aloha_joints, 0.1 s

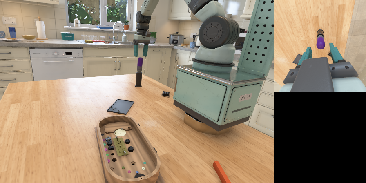R joints 76 39 -13 97 11 46 -9, 42 -541 219, 0 0 -100, -100 -8 0, 62. Camera 606 414 370, -47 -81 -35, -87 48 7
[1.333, 0.678, -0.220, 1.685, 0.191, 0.797, -0.151, 0.66]

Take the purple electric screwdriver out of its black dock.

[1.345, 0.728, -0.209, 1.697, 0.206, 0.734, -0.167, 0.66]
